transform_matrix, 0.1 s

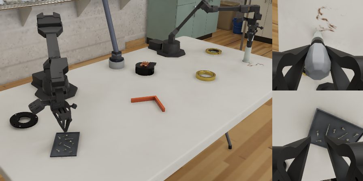R 430 -658 45, 0 0 -100, 96 -27 0, 30. L 521 719 154, -2 0 -100, 25 -97 0, 33. Camera 1310 -1138 703, -63 63 -45, 70 71 2
right matrix: 0.267 0.964 0.002 0.430 0.964 -0.267 0.000 -0.658 0.001 0.002 -1.000 0.045; gripper: 0.030
left matrix: 0.968 0.250 -0.016 0.521 0.250 -0.968 -0.002 0.719 -0.016 -0.002 -1.000 0.154; gripper: 0.033

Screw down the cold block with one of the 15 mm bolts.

right matrix: 0.271 0.962 0.003 0.431 0.962 -0.271 -0.001 -0.658 0.000 0.003 -1.000 0.044; gripper: 0.020
left matrix: 0.968 0.249 -0.014 0.521 0.249 -0.968 -0.002 0.719 -0.015 -0.001 -1.000 0.154; gripper: 0.029
